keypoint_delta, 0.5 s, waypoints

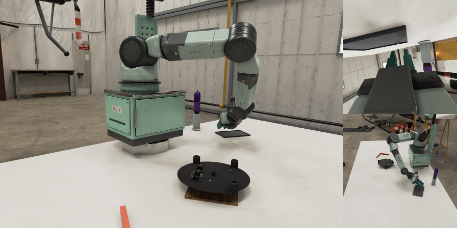R 260 287 1217, -21 53 82, -97 0 -25, 22. Camera 1091, 0 19 98, 100 -2 0

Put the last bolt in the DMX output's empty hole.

R502505500484500497508500502
